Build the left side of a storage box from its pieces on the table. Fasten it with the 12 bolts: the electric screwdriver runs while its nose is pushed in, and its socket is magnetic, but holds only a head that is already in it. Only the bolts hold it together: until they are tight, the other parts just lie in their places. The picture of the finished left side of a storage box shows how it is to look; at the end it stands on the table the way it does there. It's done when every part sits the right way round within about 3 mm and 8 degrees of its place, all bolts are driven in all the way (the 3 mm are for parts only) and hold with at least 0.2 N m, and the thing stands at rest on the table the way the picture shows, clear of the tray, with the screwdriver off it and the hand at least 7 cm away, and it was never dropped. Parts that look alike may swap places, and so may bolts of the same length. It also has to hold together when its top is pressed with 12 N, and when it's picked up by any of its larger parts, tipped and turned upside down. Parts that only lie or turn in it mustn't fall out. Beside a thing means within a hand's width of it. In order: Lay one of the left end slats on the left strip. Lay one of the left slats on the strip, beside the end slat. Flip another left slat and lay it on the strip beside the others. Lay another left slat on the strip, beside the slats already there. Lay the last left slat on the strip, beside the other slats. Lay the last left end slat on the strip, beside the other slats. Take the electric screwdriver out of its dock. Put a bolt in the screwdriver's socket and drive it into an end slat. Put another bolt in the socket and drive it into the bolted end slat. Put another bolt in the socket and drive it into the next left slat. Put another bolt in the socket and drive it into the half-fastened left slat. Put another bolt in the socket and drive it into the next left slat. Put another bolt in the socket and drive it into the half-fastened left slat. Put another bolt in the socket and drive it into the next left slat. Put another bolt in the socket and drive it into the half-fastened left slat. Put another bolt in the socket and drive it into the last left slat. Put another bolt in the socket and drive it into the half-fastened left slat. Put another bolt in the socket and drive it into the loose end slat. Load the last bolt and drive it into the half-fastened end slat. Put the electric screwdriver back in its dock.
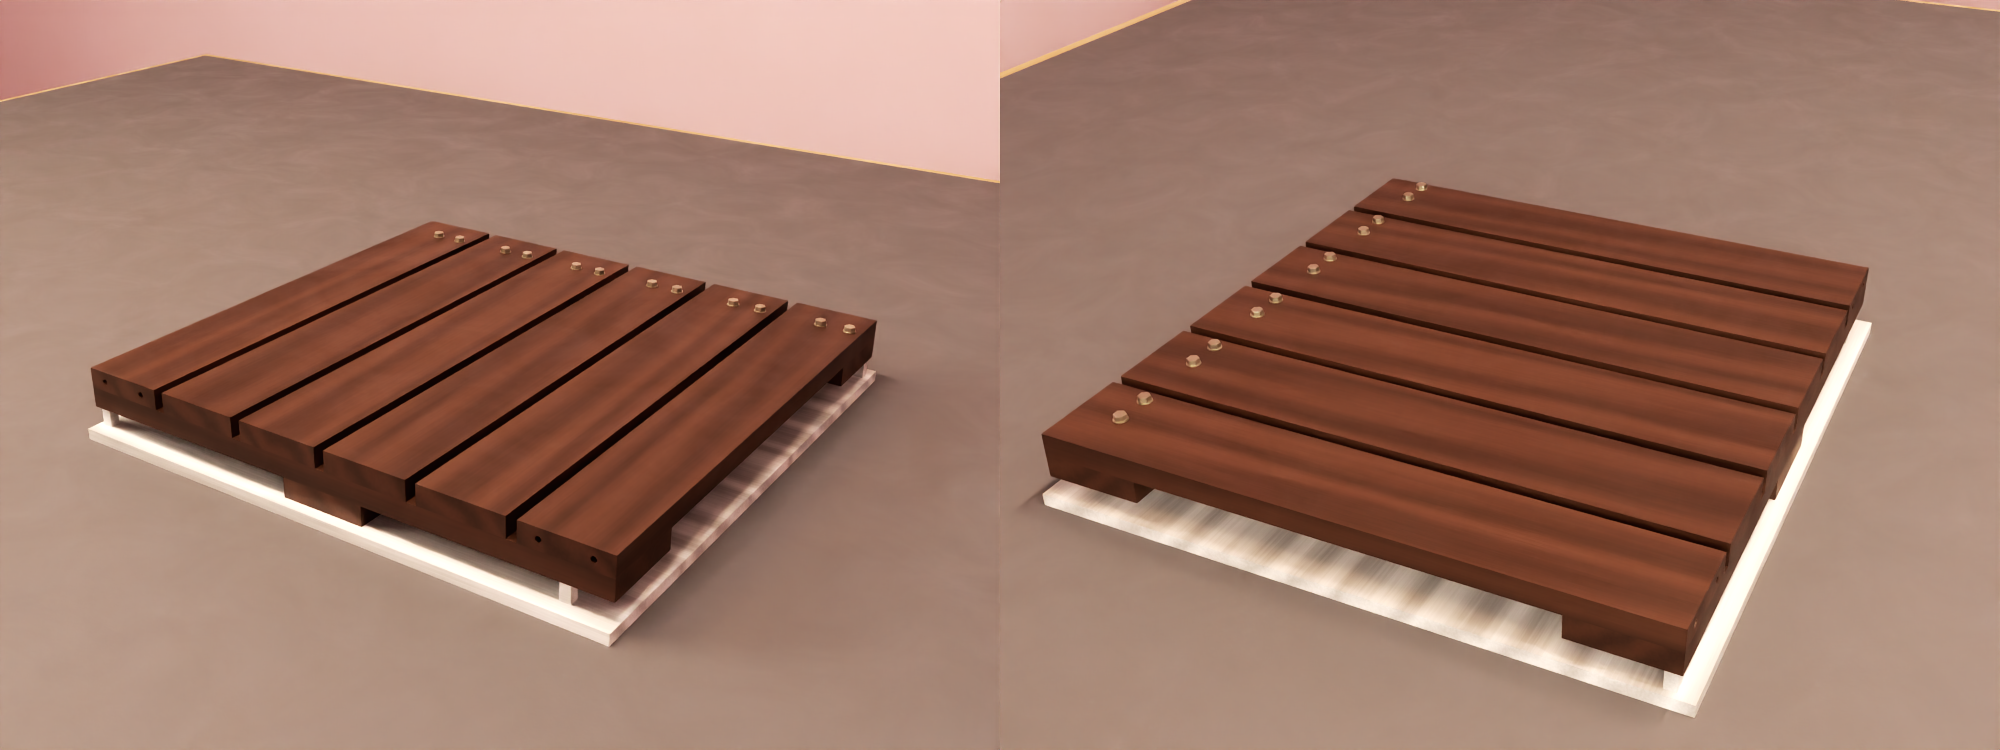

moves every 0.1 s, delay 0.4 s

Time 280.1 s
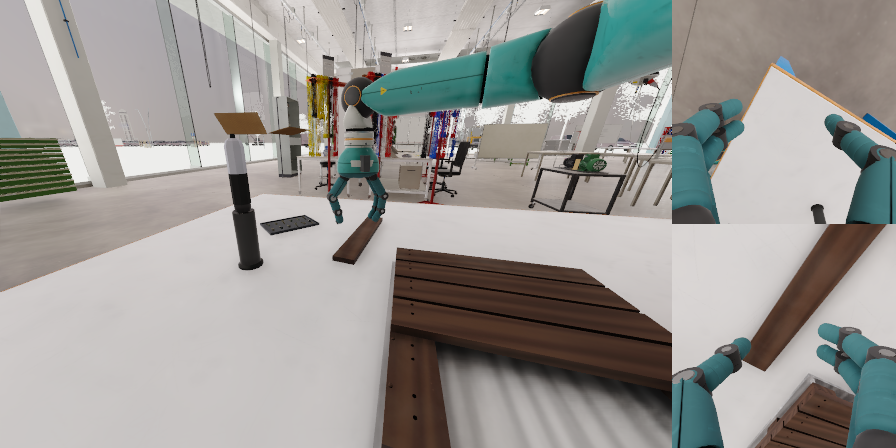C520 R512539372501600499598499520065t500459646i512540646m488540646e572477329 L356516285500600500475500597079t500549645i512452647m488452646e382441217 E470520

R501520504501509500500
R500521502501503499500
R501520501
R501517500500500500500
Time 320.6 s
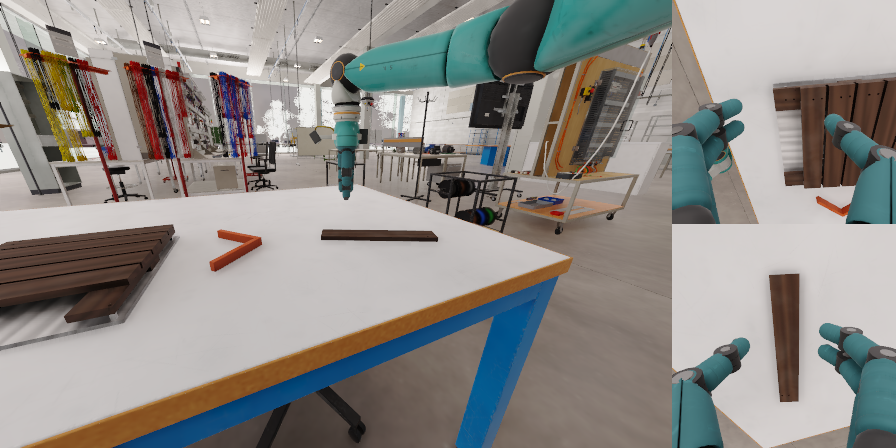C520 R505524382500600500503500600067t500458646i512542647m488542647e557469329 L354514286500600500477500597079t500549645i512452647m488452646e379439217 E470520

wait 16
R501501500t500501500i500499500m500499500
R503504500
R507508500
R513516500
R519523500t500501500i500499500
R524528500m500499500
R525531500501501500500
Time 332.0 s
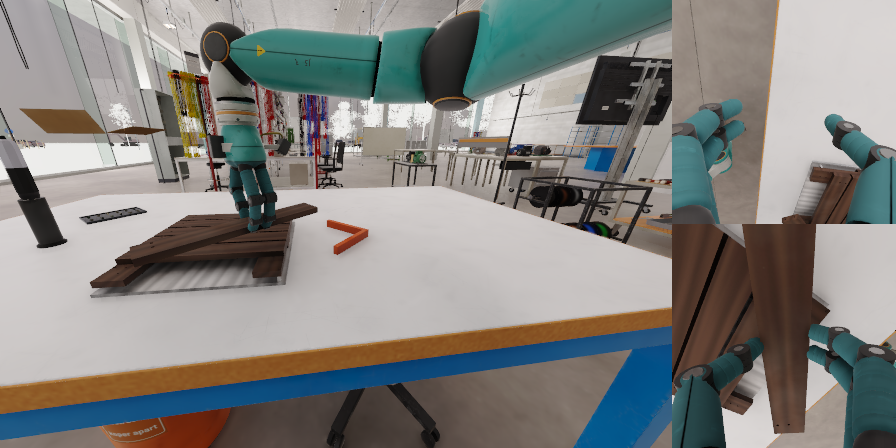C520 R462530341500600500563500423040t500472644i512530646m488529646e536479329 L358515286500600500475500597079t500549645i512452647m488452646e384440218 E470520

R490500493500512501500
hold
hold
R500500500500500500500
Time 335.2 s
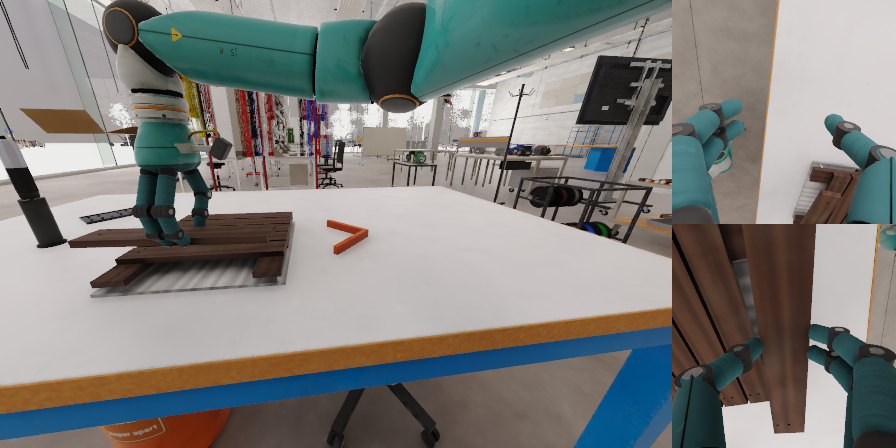C520 R446531329499600499501499400040t500472644i512530646m488529646e520480323 L358515286500600500475500597079t500549645i512452647m488452646e384440218 E470520

R502519500500499502500
R501516500
R500512501
R500510500
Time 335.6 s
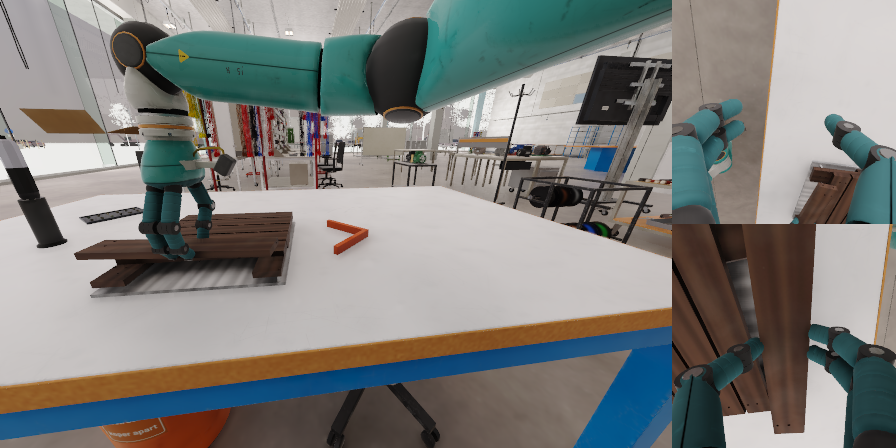C520 R446537329498600500501500400040t500472644i512530646m488529646e522483323 L358515286500600500475500597079t500549645i512452647m488452646e384440218 E470520

R500507500
R499504500t500529489
R499502500
hold
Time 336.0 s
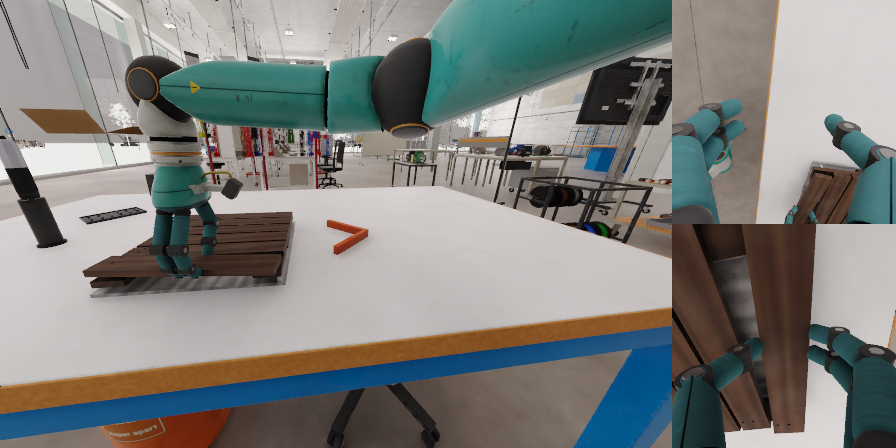C520 R447544329497600500502500400040t500472644i512530646m488529646e523487323 L358515286500600500475500597079t500549645i512452647m488452646e384440218 E470520

hold
hold
R500501500
hold
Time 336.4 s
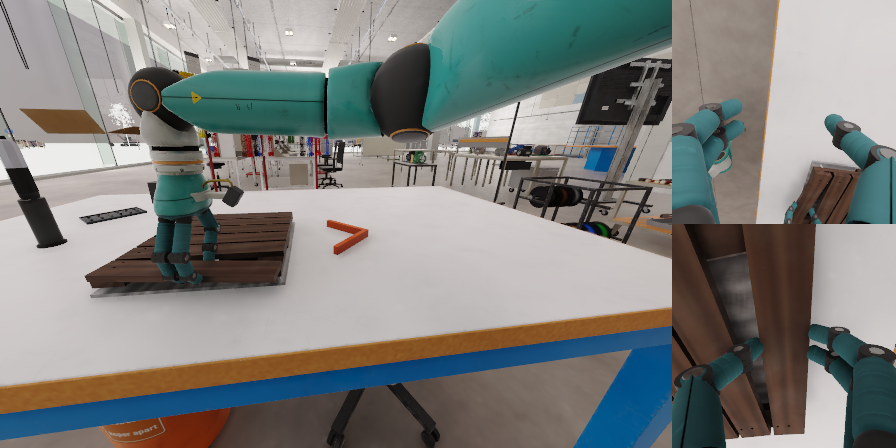C520 R446546329497600500502500400040t500472644i512530646m488529646e523488322 L358515286500600500475500597079t500549645i512452647m488452646e384440218 E470520

hold
hold
hold
Rm500475492
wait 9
R499501500i500474492
R498501500
hold
hold
hold
hold
hold
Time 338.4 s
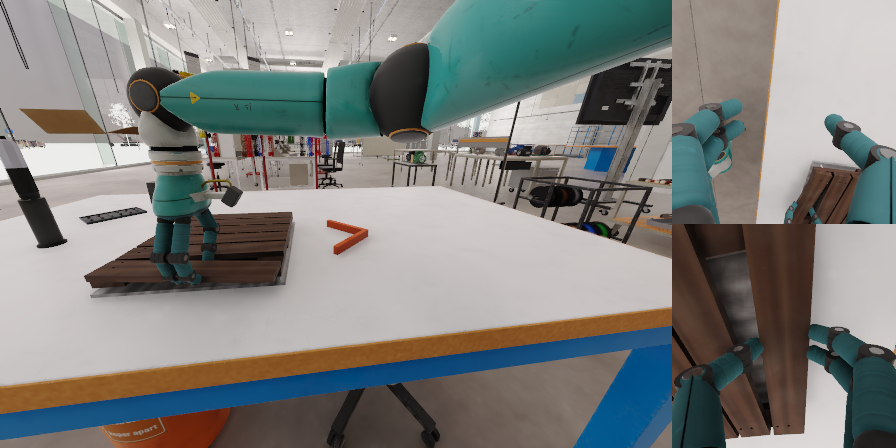C520 R446546329497600500502500400040t500472644i512529646m488529646e522488322 L358515286500600500475500597079t500549645i512452647m488452646e384440218 E470520

R500500501
R500501501
hold
hold
Rt500527490i500476493m500476493
Rt500526491i500477494m500478494
R500501500t500514497i500488498m500488498
Rt500501500i500499500m500499500
Rt500499500i500501500m500501500
Rt500498500i500503500m500503500
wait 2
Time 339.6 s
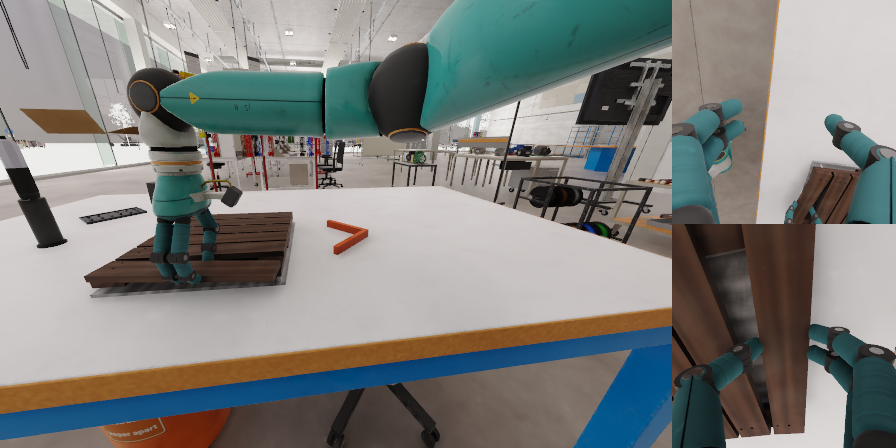C520 R446546329497600500502500400041t500471645i512530646m488530646e522488322 L358515286500600500475500597079t500549645i512452647m488452646e384440218 E470520

hold
hold
hold
hold
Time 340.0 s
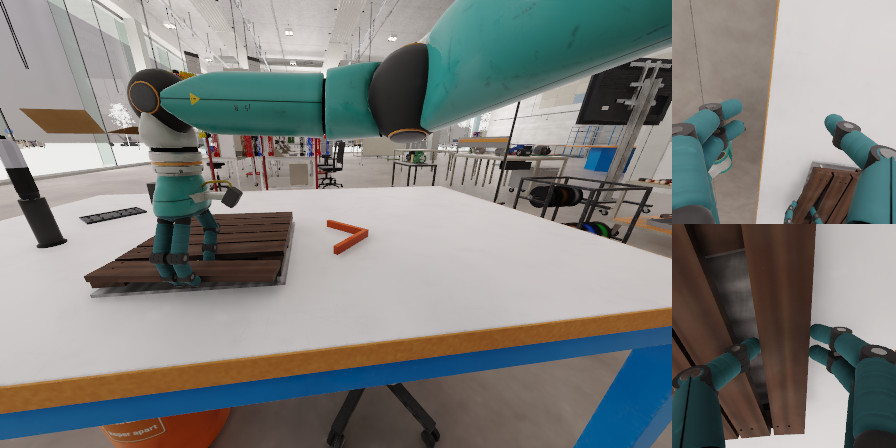C520 R446547329497600500502500400046t500469645i512532646m488532646e522488322 L358516286500600500475500597079t500549645i512452647m488452646e384441218 E470520

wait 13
R500500500502500500500
R500500499504500500500
R500498499507500500500
R499497498510500500500t500499500
R500497498513500500500
R500498498513500500500t500498500
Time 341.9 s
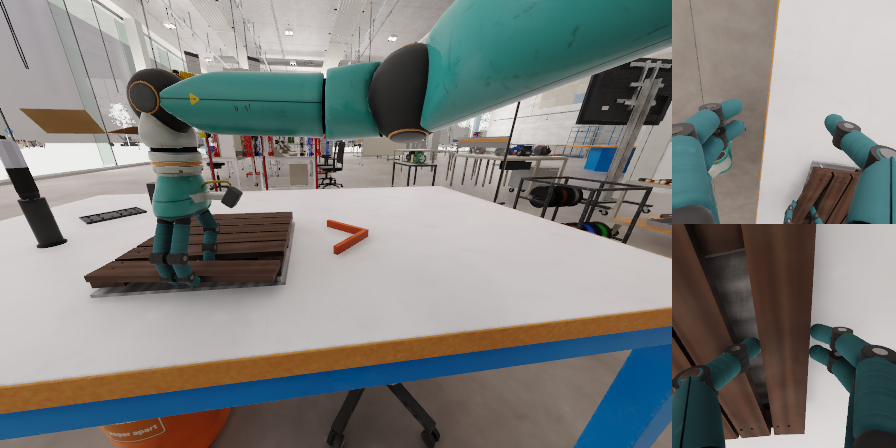C520 R446547329497600501502501400047t500469645i512533646m488533646e522488322 L358515286500600500475500597079t500549645i512452647m488452646e384440218 E470520

R500498499511500500500t500498500m500501500
R500498501508499500500
R500499504504497500500
R500501506501497499500
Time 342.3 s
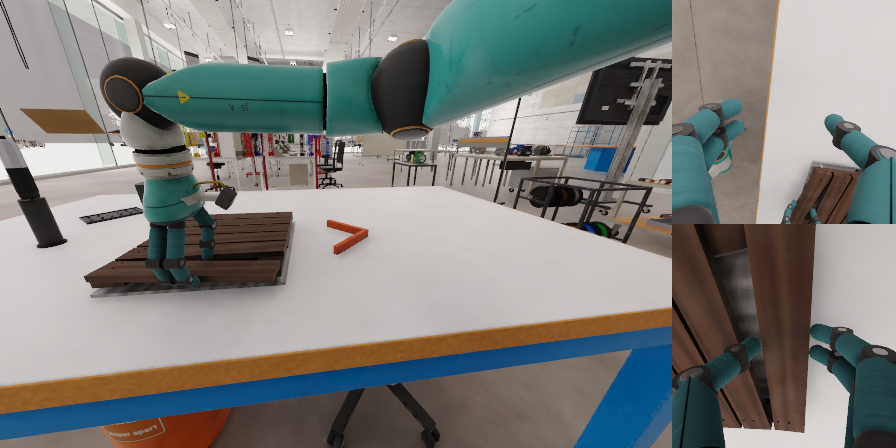C520 R446545329496599515502515401048t500468645i512533646m488533646e523487323 L358515286500600500475500597079t500549645i512452647m488452646e384440218 E470520

R501501506500497499500
R500500505500496500500
R500500506500497500500
R500500506500497500500
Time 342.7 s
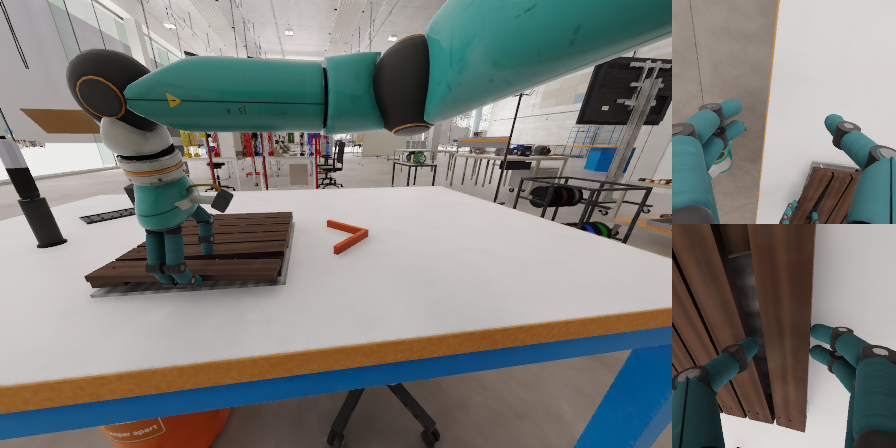C520 R446545330495596527504527404050t500466645i512533646m488533646e523486323 L358515286500600500475500597079t500549645i512452647m488452646e384440218 E470520

R500500505500497500500
R501500505500497500500
R501500504
R501500502500499500500
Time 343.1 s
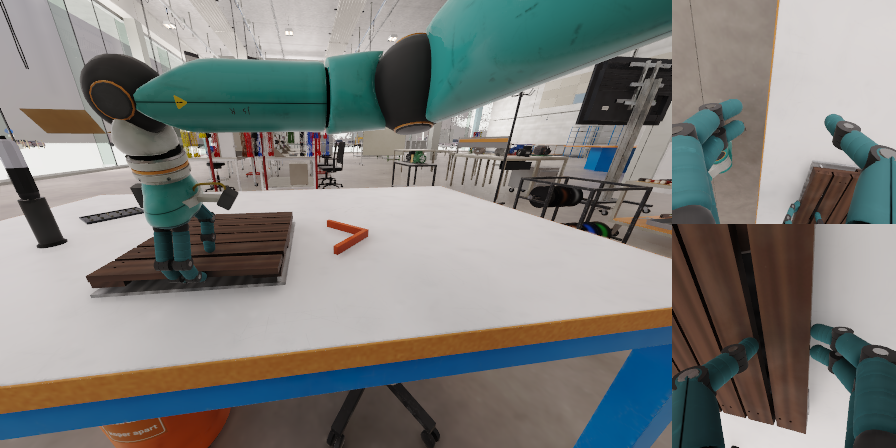C520 R446545332495596527508527404050t500466645i512533646m488534646e523486323 L358515286500600500475500597079t500549645i512452647m488452646e384440218 E470520

R501499501500499500500i500499500m500499500
R501497500
R500492499m500498500
R500488499i500498500
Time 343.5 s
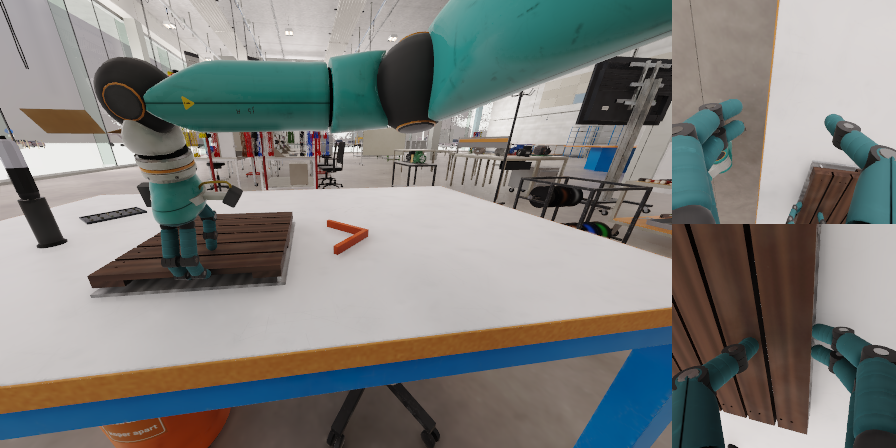C520 R446545334494596526512527405051t500466645i512534646m488534646e524485324 L358515286500600500475500597079t500549645i512452647m488452646e384440218 E470520

R500488499
R500490498i500499500m500499500
R500494499t500499500i500501500m500501500
Ri500501500
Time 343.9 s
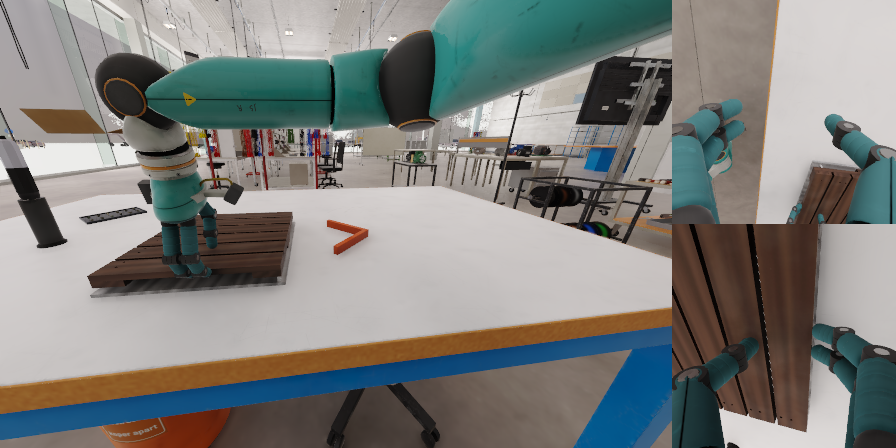C520 R446543334494596526513527405051t500466645i512534646m488534646e524484324 L358515286500600500475500597079t500549645i512452647m488452646e384440218 E470520

Rt500499501
hold
hold
hold
